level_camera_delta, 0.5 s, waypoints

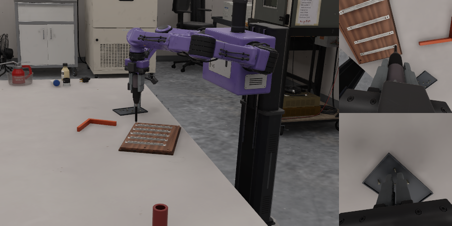R -134 634 2175, 1 100 0, -12 0 -99, 10. L -123 481 1919, 0 100 0, -85 0 53, 32. Base. Camera 667, 1 29 96, 100 -4 0

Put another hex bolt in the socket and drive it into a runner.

R500510498500492501501 L500499500500500500490 B500500500
